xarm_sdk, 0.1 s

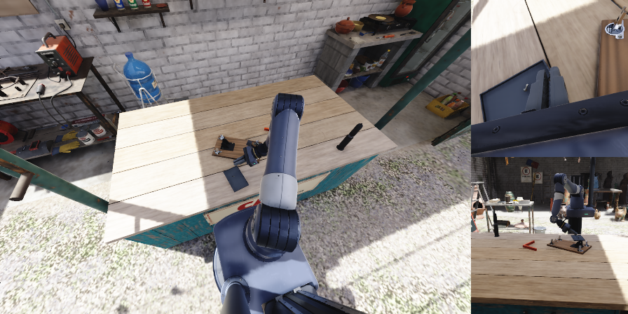R 481 -26 823, 12 85 -52, 99 -13 2, 6. Base. Camera 10 130 1604, 54 -18 -82, -31 -95 0
arm.set_servo_cartesian([481.4, -25.8, 823.1, 178.0, -58.9, 84.2])
arm.set_gripper_position(48)
base.move(0.0, 0.0, 0.0)

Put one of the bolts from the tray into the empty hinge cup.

arm.set_servo_cartesian([513.8, -19.4, 842.8, 175.4, -50.7, 88.7])
arm.set_gripper_position(0)
base.move(0.0, 0.2, 0.0)
